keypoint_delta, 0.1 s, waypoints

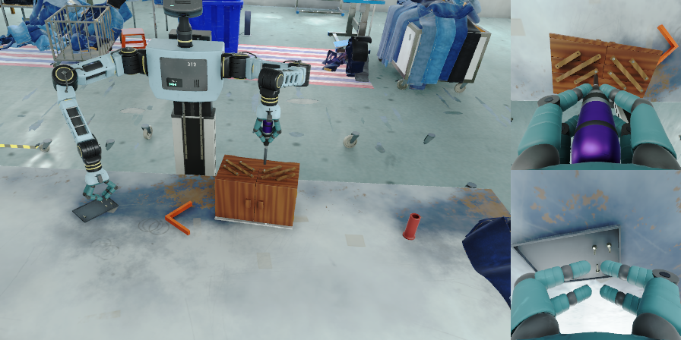R -564 1045 1294, 16 97 -20, 79 0 62, 10, tips 19 -13 109, 19 13 109, -19 13 109, -19 -13 109. L 75 724 1297, 0 100 1, -100 0 1, 9, tips 18 12 129, 19 -12 130, -19 -6 129, -19 6 130. Base. Camera 1832, 3 56 83, 100 -5 0

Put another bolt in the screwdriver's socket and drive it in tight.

R500502500504500503497500497t500501500i500500500m500501500r500500500 L500499500506501499489501499t498474484i505540465m508523484r507474482 B500499500
